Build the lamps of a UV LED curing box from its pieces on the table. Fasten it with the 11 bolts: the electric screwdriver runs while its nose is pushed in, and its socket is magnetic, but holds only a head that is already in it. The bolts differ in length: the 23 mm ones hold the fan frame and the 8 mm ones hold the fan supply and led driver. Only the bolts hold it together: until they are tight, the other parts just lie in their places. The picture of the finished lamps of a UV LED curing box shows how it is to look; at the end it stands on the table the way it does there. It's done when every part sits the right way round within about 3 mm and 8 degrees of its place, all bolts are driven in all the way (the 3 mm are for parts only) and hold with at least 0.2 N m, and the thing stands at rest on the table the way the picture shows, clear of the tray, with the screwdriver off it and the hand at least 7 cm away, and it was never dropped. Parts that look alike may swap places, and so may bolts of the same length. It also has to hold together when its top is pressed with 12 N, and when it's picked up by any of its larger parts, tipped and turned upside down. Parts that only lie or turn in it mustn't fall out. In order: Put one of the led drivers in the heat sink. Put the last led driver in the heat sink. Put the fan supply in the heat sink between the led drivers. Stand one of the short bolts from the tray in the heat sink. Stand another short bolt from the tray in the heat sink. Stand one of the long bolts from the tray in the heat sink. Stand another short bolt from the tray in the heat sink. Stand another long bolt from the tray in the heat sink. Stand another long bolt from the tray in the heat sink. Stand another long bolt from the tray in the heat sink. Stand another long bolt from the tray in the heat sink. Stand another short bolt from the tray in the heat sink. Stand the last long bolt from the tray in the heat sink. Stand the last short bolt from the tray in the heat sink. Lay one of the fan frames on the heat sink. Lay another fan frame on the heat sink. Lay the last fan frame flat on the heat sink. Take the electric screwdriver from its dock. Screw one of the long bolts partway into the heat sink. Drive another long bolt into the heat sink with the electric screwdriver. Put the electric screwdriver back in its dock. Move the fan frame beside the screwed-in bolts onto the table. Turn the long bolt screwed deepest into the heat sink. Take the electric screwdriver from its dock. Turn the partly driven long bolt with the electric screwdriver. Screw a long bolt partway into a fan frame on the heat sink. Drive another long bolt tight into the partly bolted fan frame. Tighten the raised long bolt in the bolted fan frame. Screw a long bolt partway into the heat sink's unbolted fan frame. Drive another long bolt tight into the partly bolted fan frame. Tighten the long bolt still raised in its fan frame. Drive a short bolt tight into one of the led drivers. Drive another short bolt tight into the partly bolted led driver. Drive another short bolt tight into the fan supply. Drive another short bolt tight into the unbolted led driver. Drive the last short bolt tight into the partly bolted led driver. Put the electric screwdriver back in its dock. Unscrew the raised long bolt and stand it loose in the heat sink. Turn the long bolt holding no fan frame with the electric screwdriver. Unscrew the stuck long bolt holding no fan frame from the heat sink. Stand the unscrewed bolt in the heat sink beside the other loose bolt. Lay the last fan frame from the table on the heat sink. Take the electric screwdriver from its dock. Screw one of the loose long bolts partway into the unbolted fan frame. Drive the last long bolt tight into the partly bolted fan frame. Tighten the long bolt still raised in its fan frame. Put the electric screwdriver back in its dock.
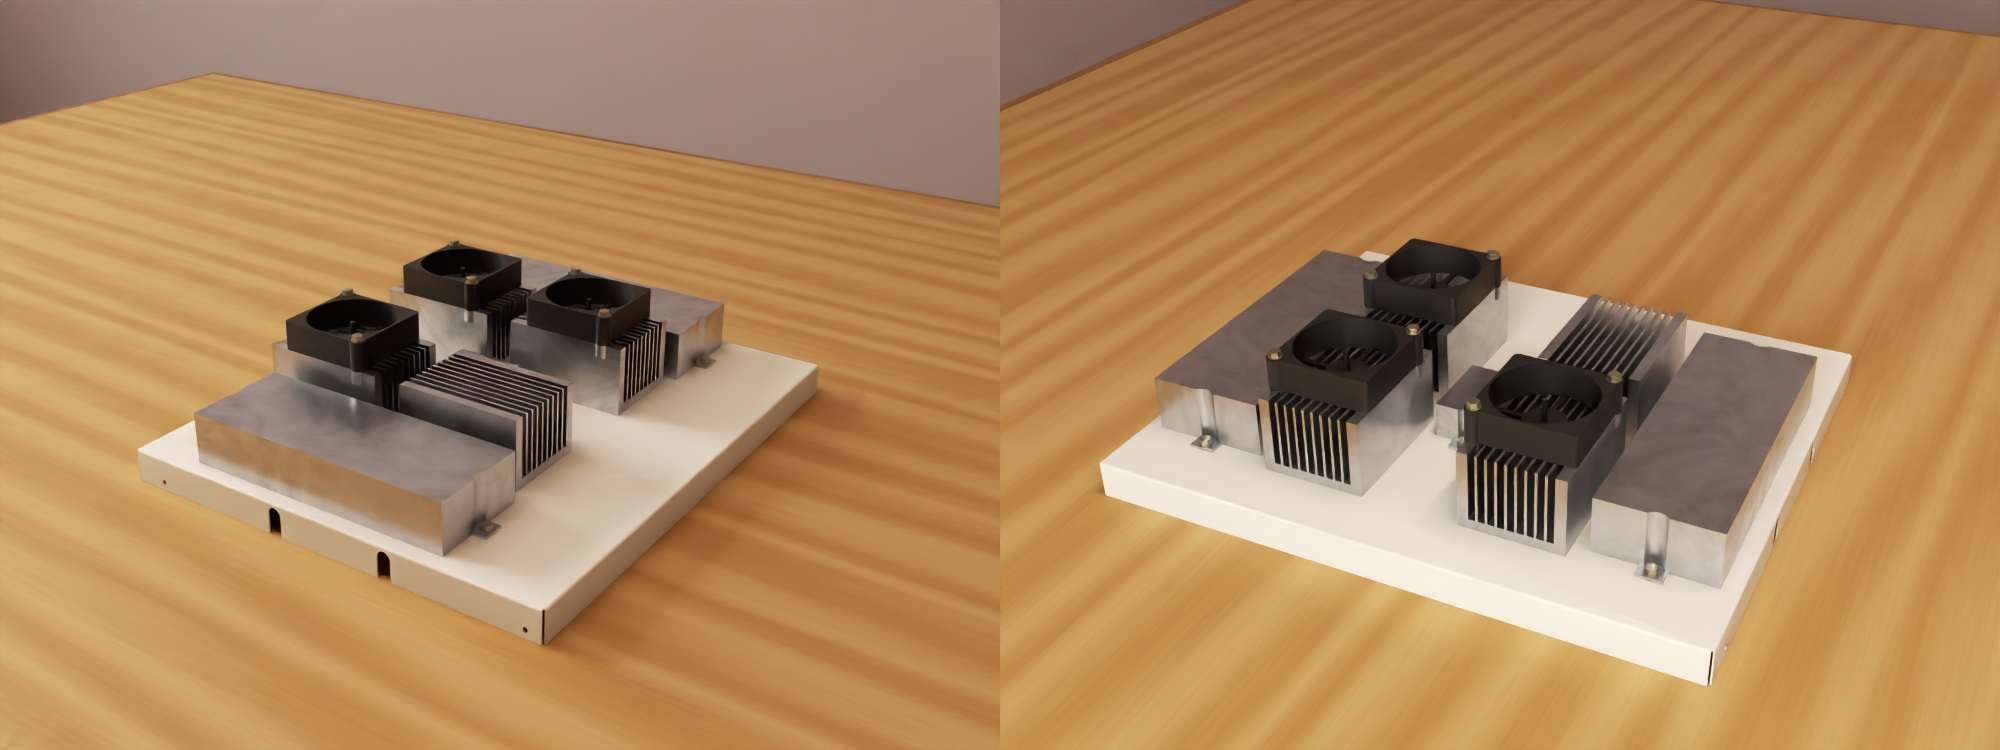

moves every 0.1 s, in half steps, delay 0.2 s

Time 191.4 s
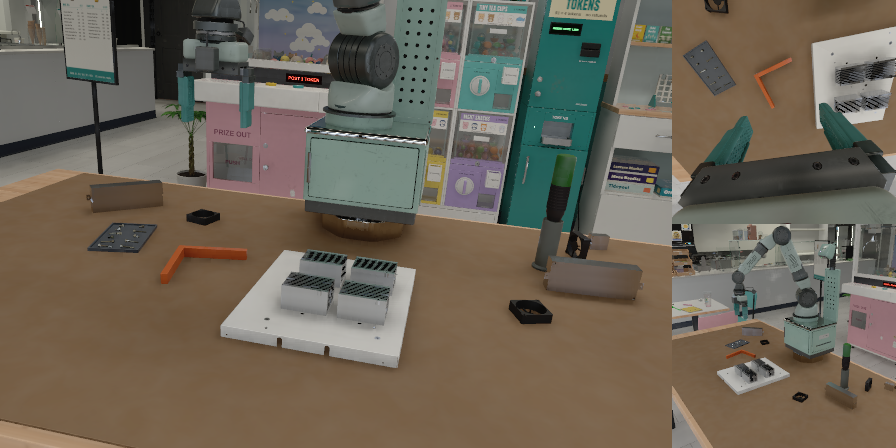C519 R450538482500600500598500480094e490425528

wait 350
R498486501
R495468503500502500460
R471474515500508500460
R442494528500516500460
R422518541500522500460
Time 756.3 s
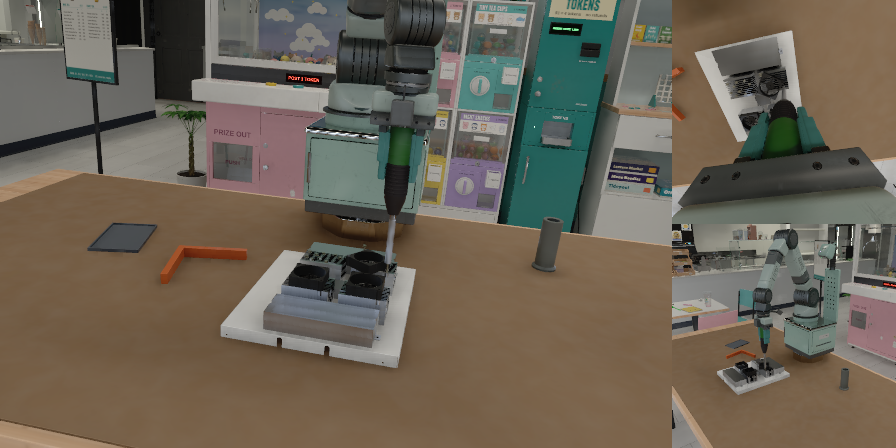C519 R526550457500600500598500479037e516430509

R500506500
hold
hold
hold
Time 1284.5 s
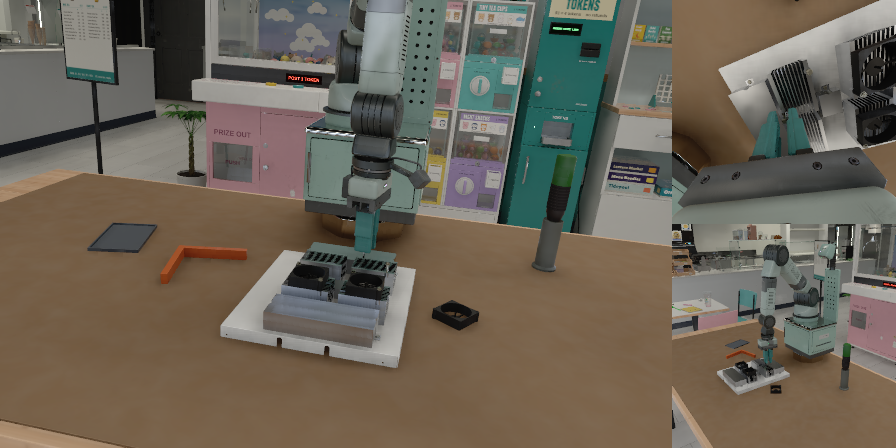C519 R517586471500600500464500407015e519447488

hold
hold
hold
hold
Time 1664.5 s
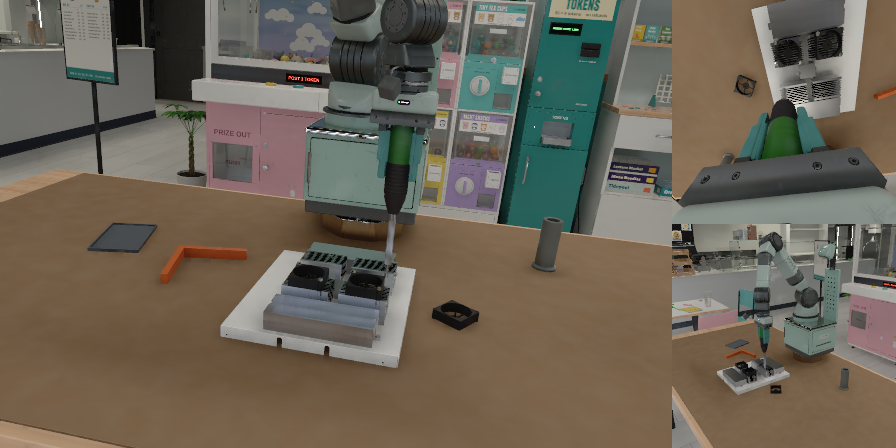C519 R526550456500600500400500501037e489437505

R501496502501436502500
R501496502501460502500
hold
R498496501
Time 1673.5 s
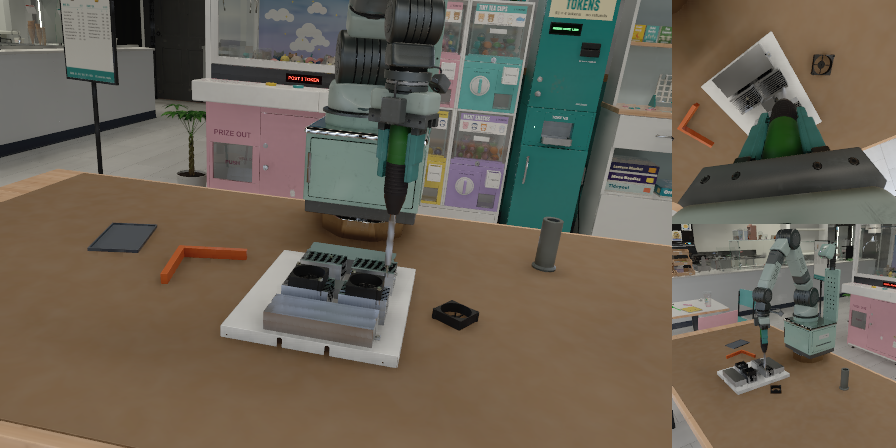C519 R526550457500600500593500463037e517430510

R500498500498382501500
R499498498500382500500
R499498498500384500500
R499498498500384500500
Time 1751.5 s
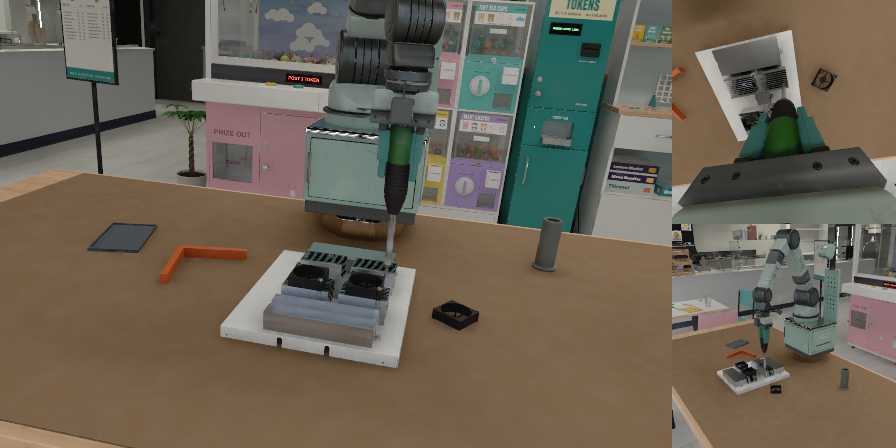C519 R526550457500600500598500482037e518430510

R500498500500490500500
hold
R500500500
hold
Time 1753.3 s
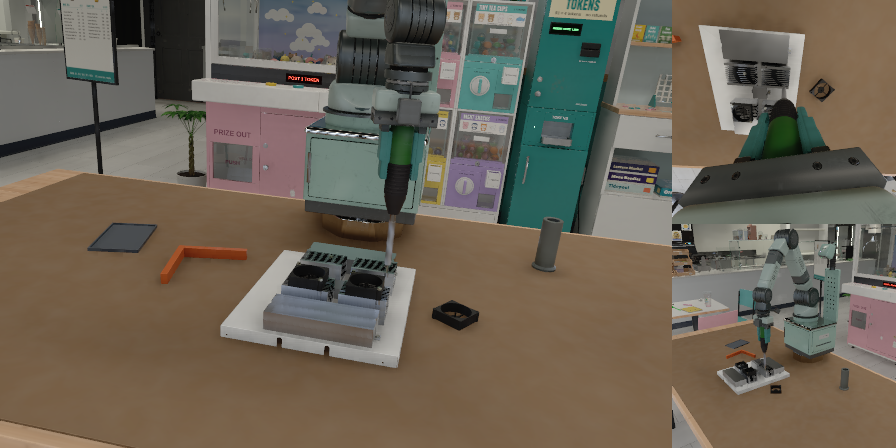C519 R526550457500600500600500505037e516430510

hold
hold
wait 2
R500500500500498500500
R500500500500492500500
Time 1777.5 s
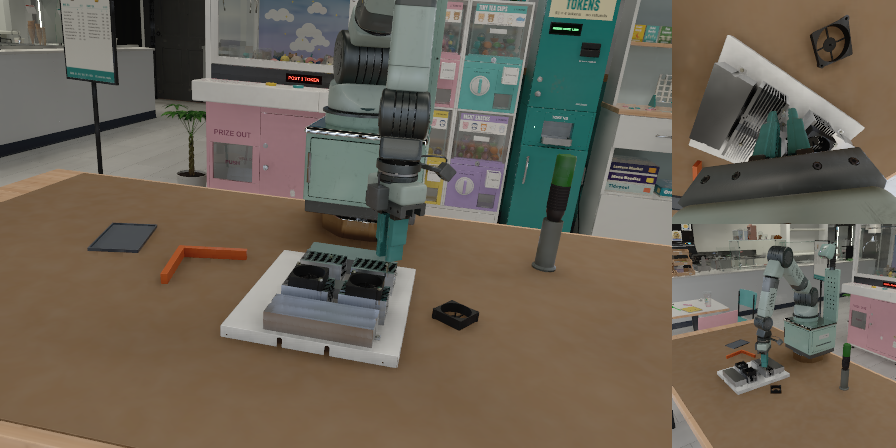C519 R526584456500600500551500414015e527449487

R500512500500510500500
R500514500
R500514500
R500514500
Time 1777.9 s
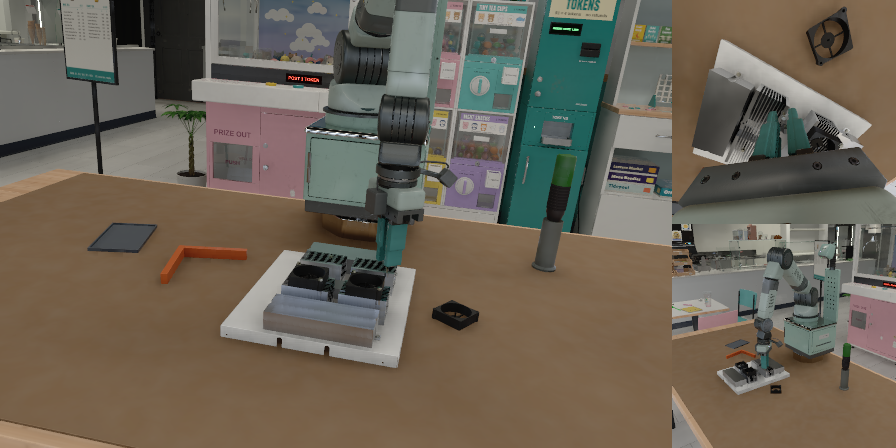C519 R526586457500600500545500411015e528451486

R500514500
R500510500
hold
hold
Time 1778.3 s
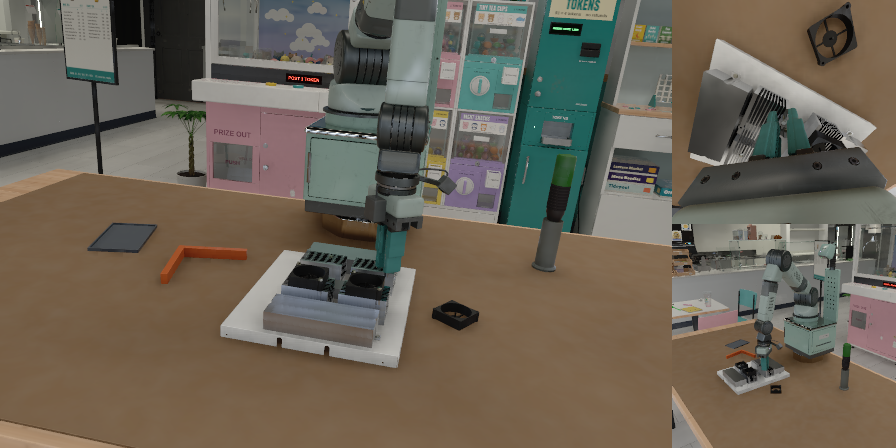C519 R526589457500600500545500411015e528453484

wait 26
R500500500500500500485
hold
hold
hold
hold
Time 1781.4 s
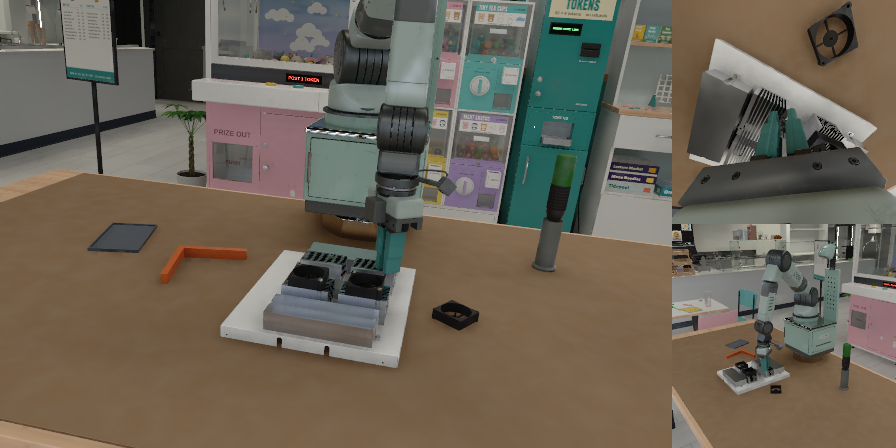C519 R526589457500600500545500411006e527453484

hold
hold
hold
hold
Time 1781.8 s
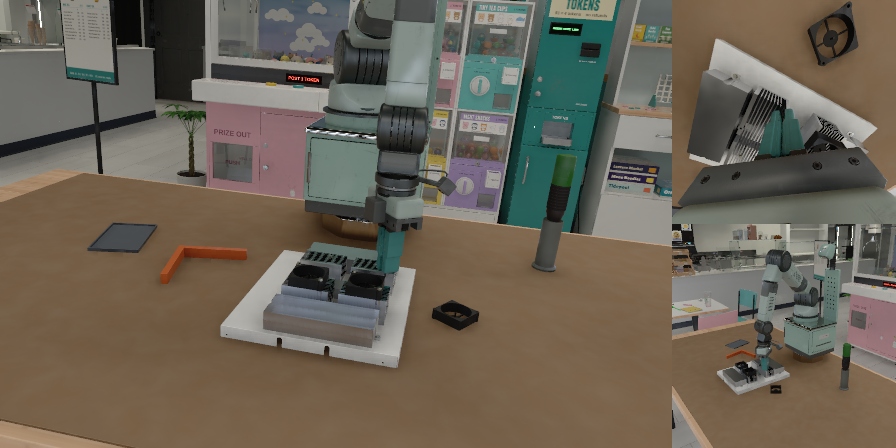C519 R526589457500600500545500411006e527453484

hold
hold
hold
hold
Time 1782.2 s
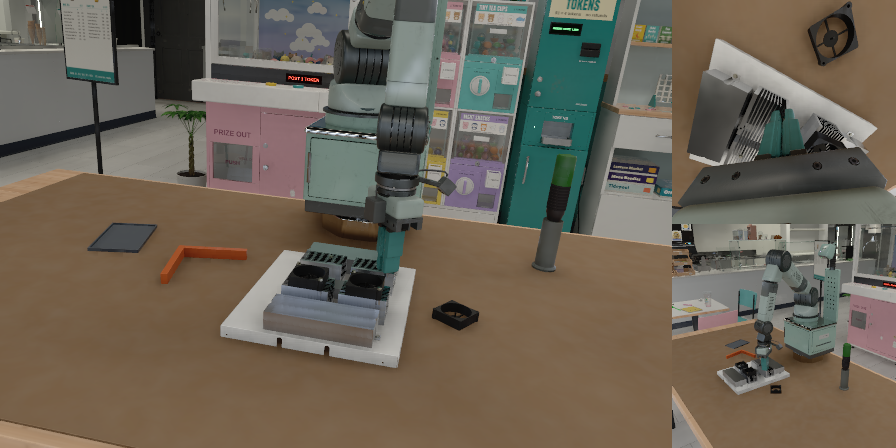C519 R526589457500600500545500411006e527453484

hold
hold
hold
hold
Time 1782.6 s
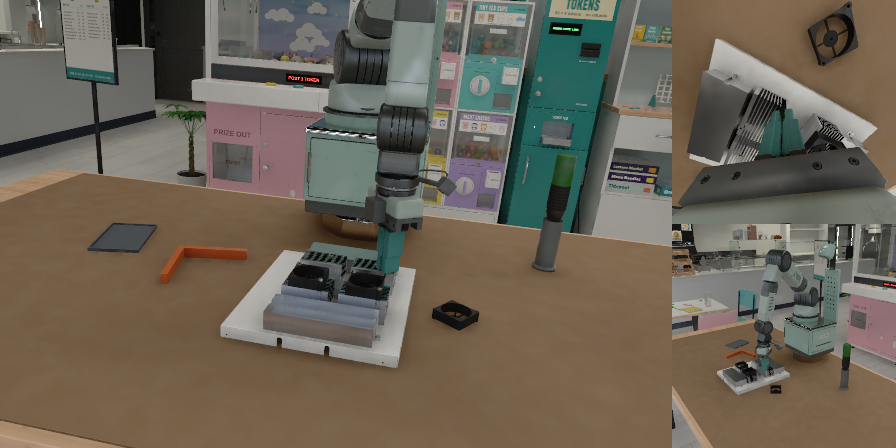C519 R526589457500600500545500411006e527453484

hold
hold
hold
hold
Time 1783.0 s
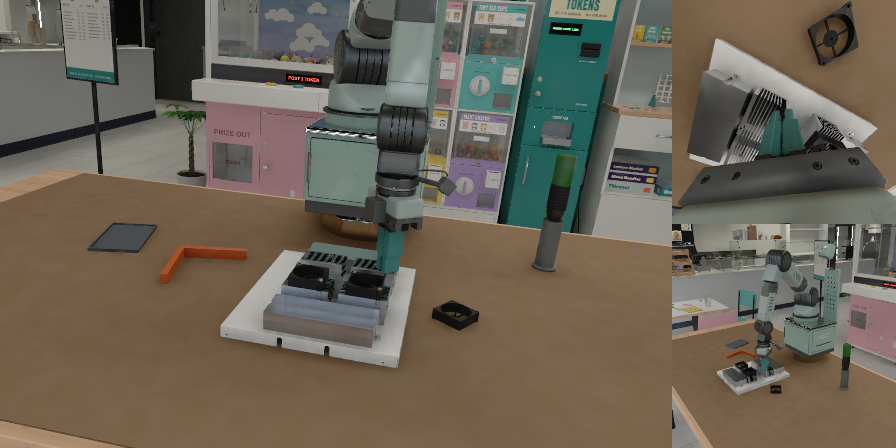C519 R526589457500600500545500411006e527453484

R500498500
hold
hold
hold
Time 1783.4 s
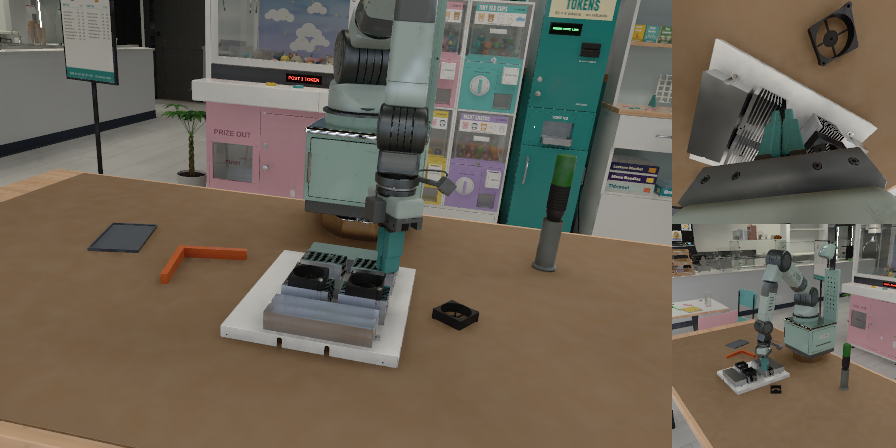C519 R526589457500600500545500411006e527453484

hold
hold
hold
hold
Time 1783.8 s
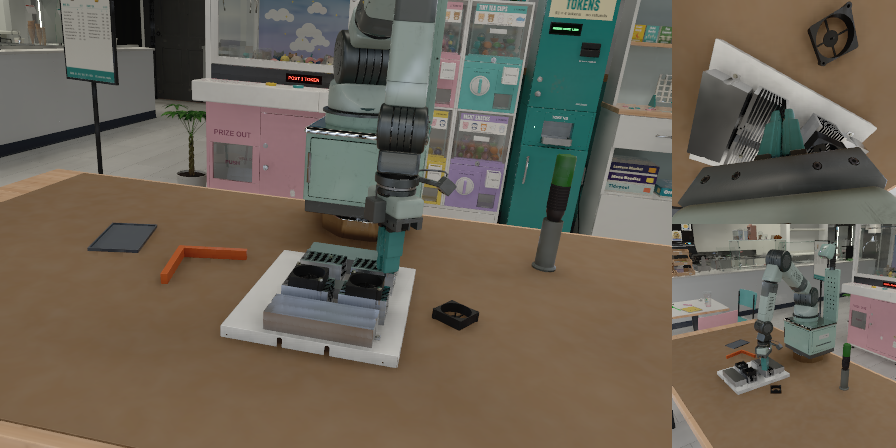C519 R526589457500600500545500411006e527453484

hold
hold
hold
hold
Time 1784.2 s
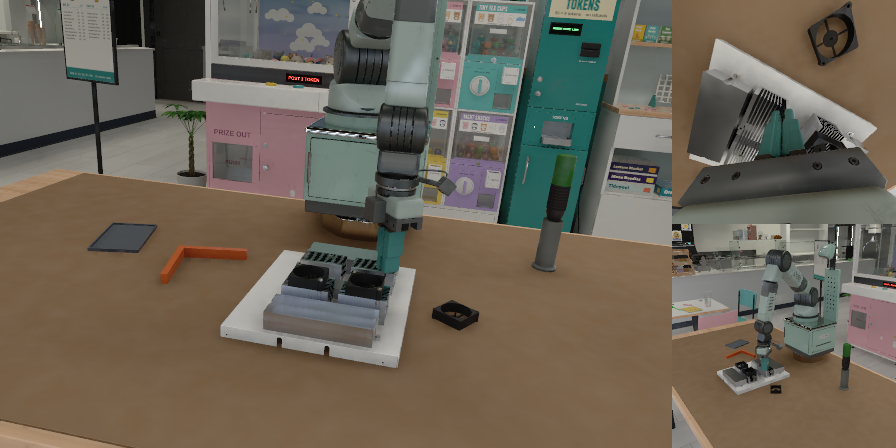C519 R526589457500600500545500411006e527453484

hold
hold
hold
hold
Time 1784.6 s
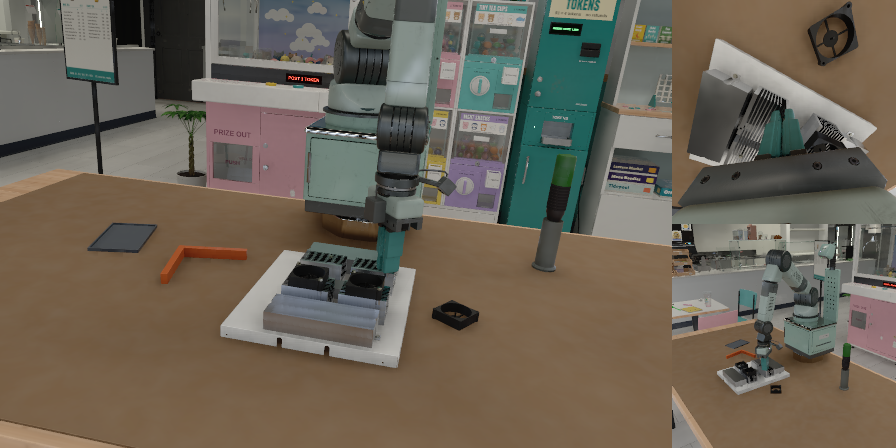C519 R526589457500600500545500411006e527453484

R499496498
hold
hold
hold
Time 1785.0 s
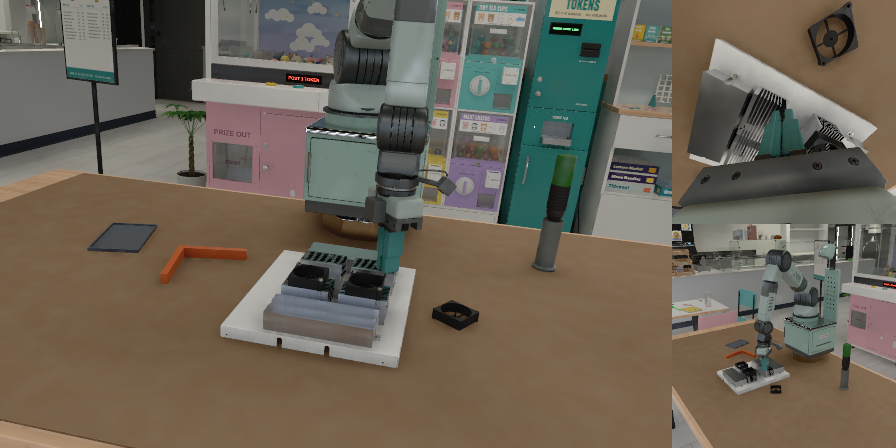C519 R526589457500600500545500411006e528453484

hold
hold
hold
hold
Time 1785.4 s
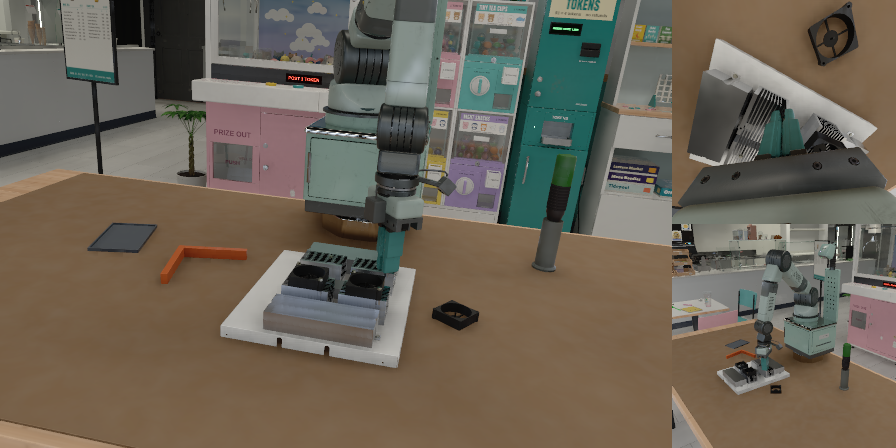C519 R526589457500600500545500411006e527453484

hold
hold
hold
hold
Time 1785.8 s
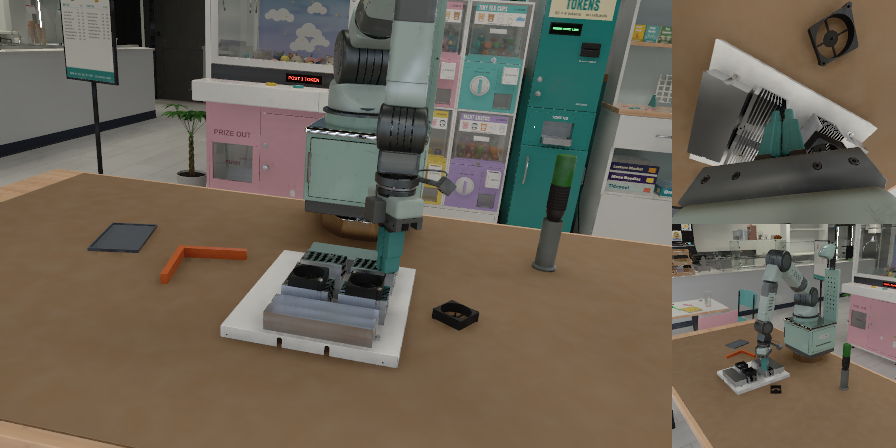C519 R526589457500600500545500411006e527453484

hold
hold
hold
hold
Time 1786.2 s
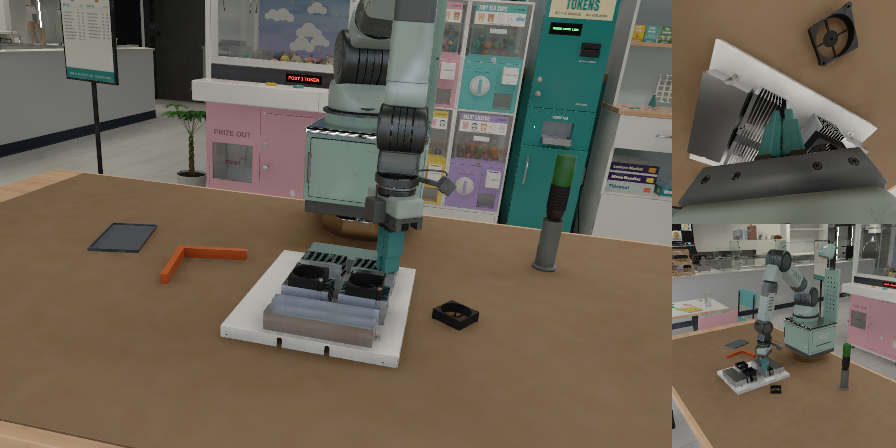C519 R526589457500600500545500411006e527453484

R500494500
hold
hold
hold
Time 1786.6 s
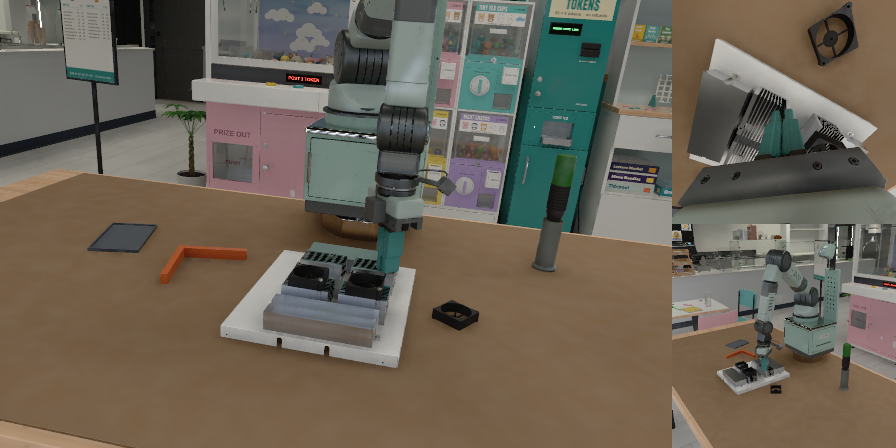C519 R526589457500600500545500411006e527453484

hold
hold
hold
hold
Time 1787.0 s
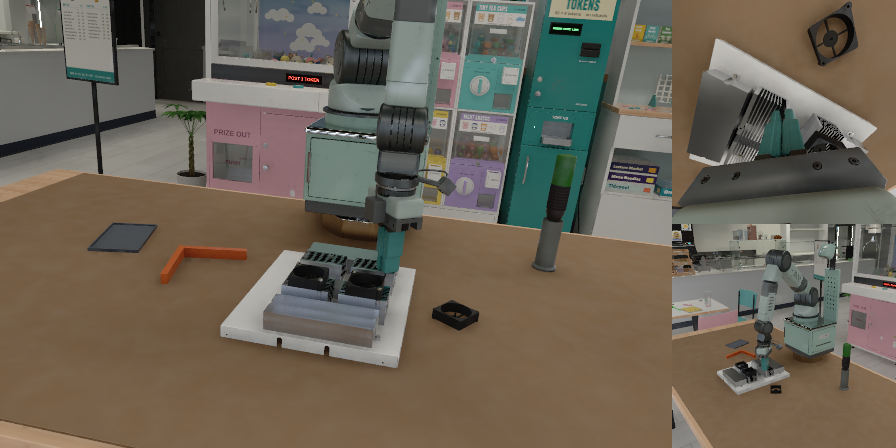C519 R526589457500600500545500411006e527453484

hold
hold
hold
hold
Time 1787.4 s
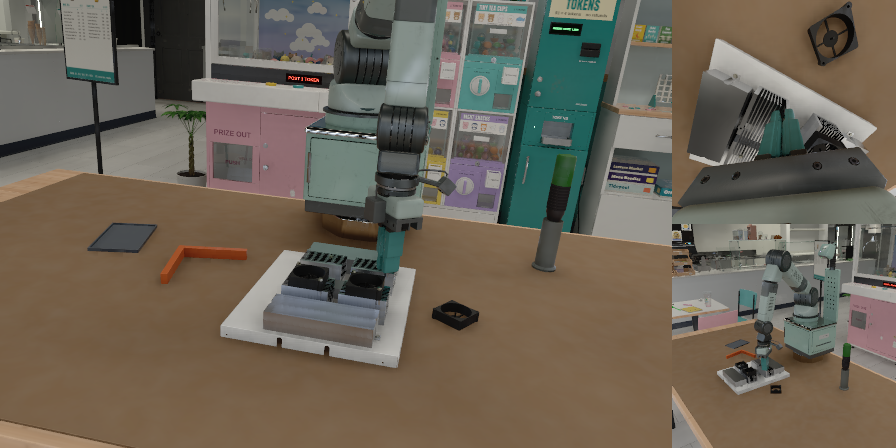C519 R526589457500600500545500411006e527453484

hold
hold
hold
hold
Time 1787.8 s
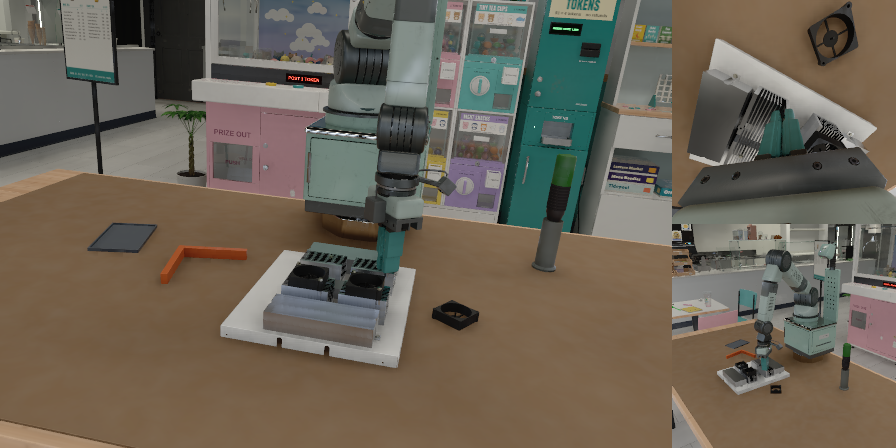C519 R526589457500600500545500411006e527453484

hold
hold
hold
hold
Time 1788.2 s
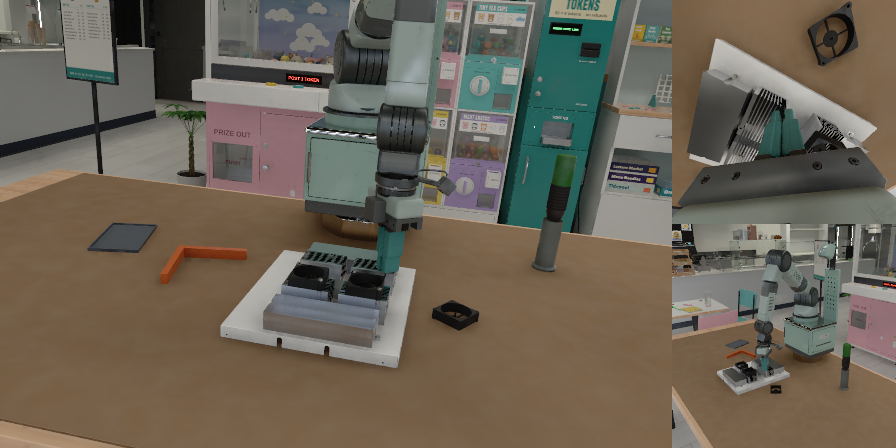C519 R526589457500600500545500411006e527453484

hold
hold
hold
hold
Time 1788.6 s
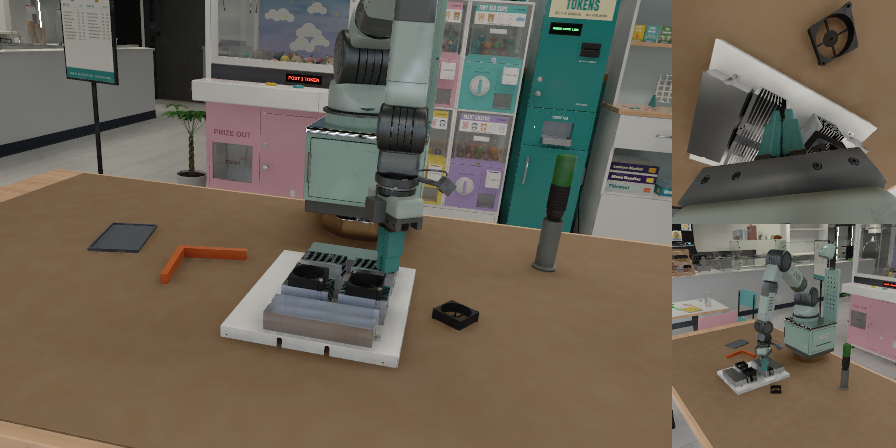C519 R526589457500600500545500411006e527453484

hold
hold
hold
hold
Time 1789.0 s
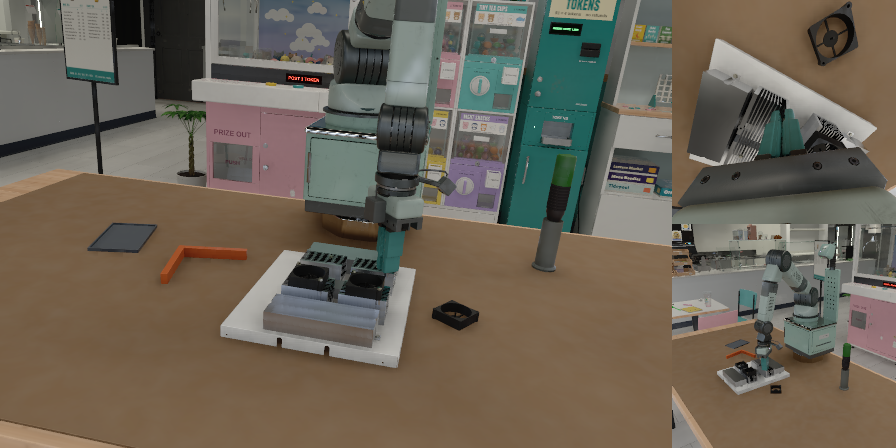C519 R526589457500600500545500411006e527453484

hold
hold
hold
hold
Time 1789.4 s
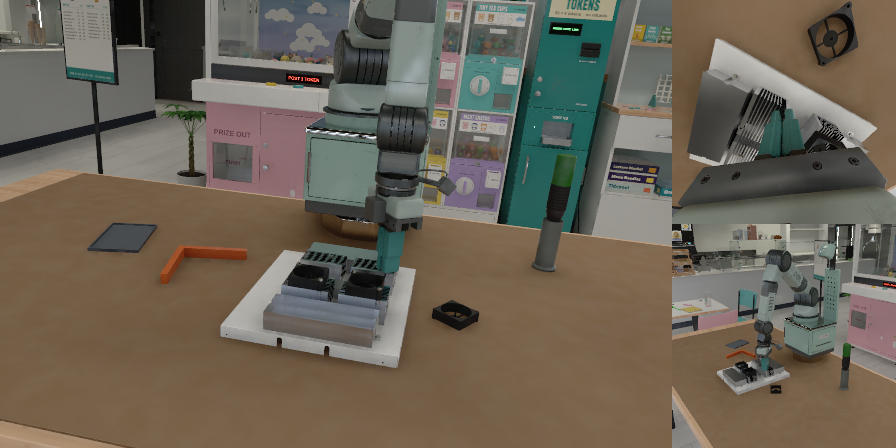C519 R526589457500600500545500411006e527453484

hold
hold
hold
hold
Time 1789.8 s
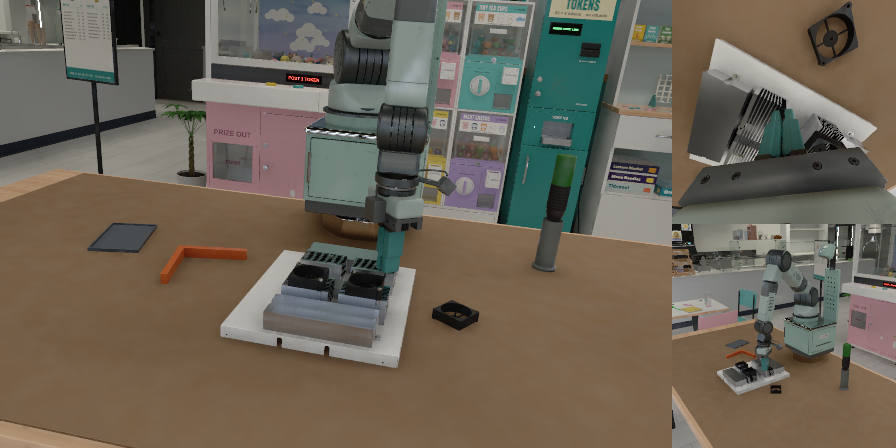C519 R526589457500600500545500411006e527453484

hold
hold
hold
hold
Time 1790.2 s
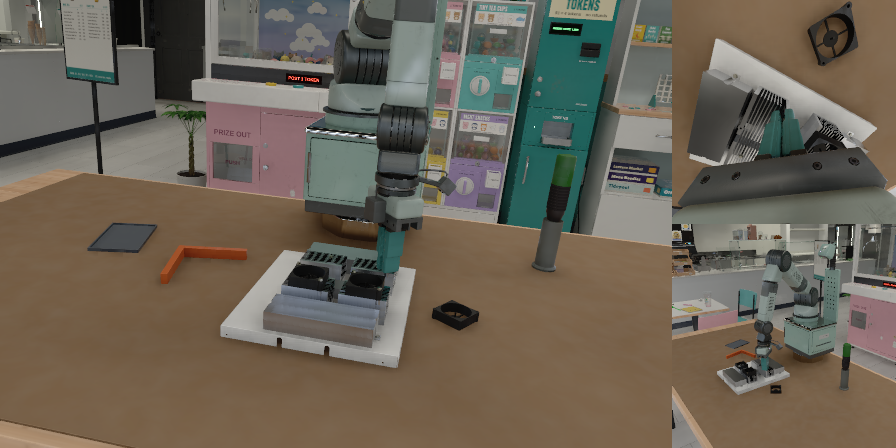C519 R526589457500600500545500411006e527453484

hold
hold
hold
hold
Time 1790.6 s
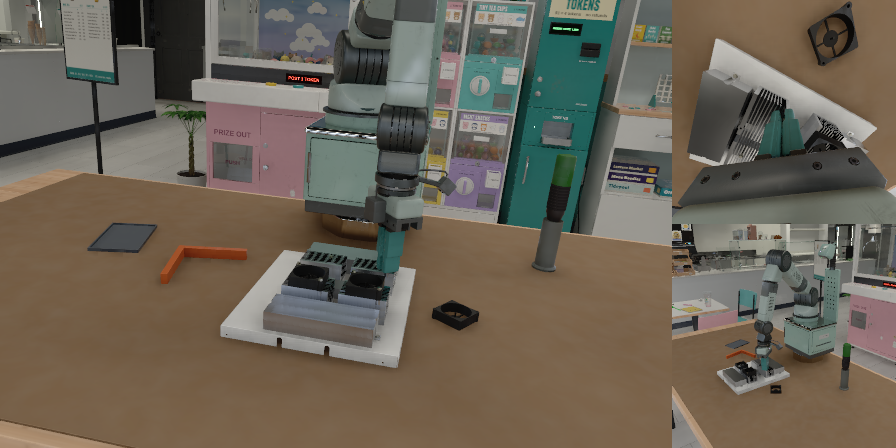C519 R526589457500600500545500411006e527453484

hold
hold
hold
hold
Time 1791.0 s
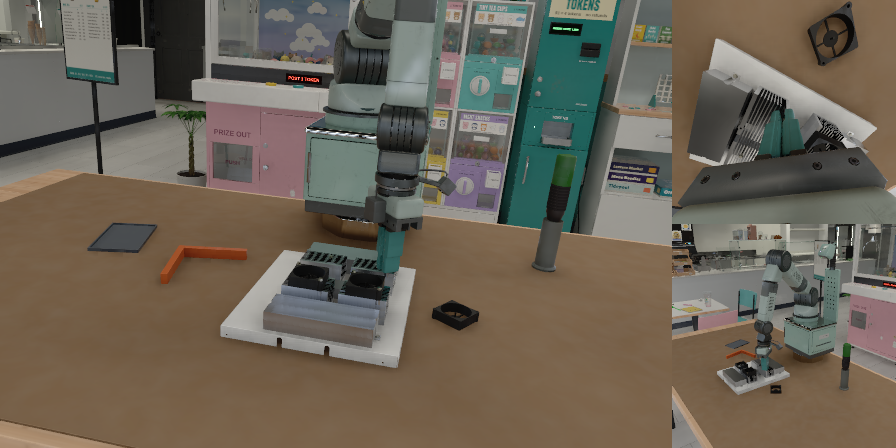C519 R526589457500600500545500411006e527453484

hold
hold
hold
hold
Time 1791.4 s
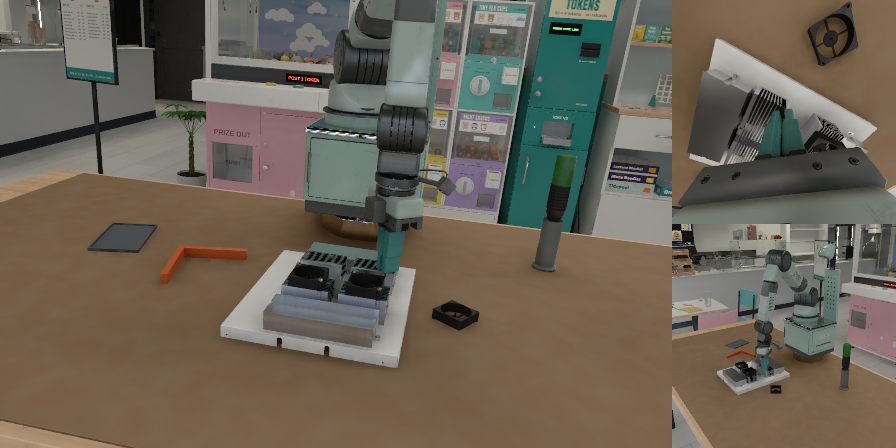C519 R526589457500600500545500411006e527453484

hold
hold
hold
hold
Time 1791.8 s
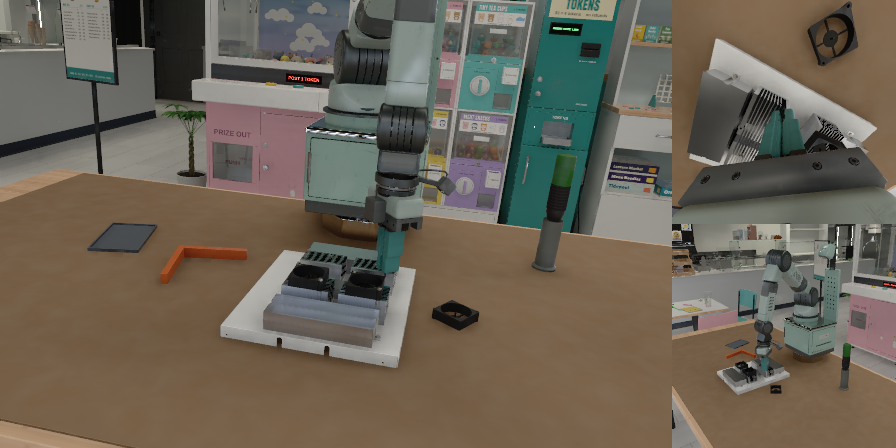C519 R526589457500600500545500411006e527453484

hold
hold
hold
hold
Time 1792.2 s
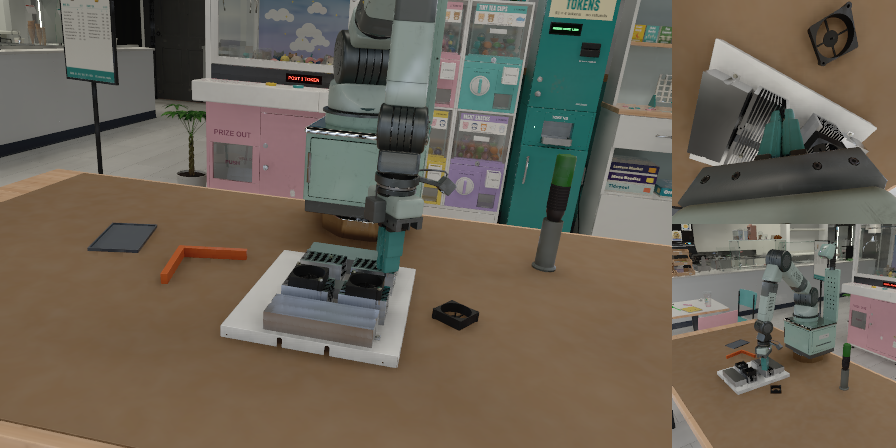C519 R526589457500600500545500411006e527453484

hold
hold
hold
hold
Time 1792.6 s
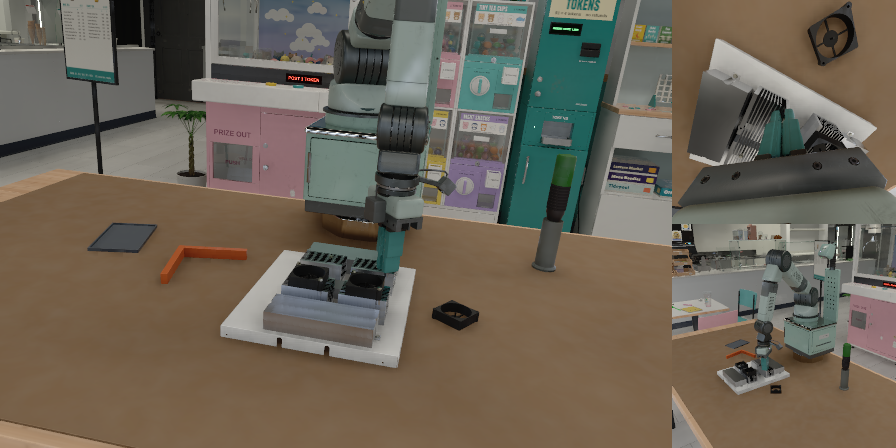C519 R526589457500600500545500411006e527453484

hold
hold
hold
hold
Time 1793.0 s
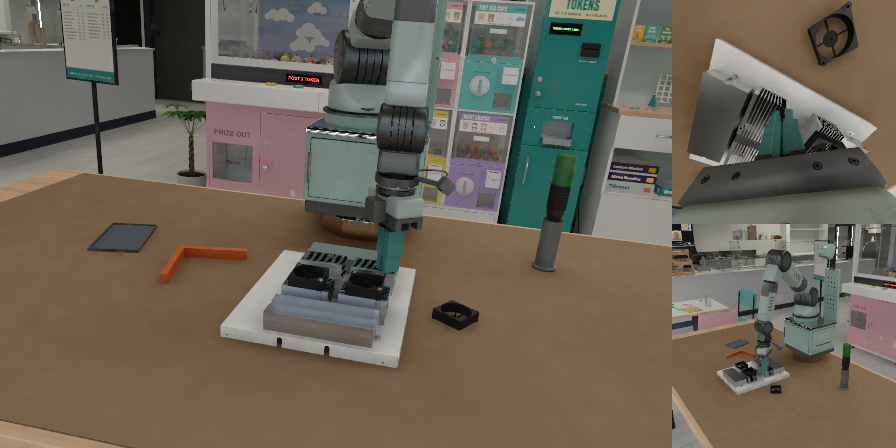C519 R526589457500600500545500411006e527453484

hold
hold
hold
hold
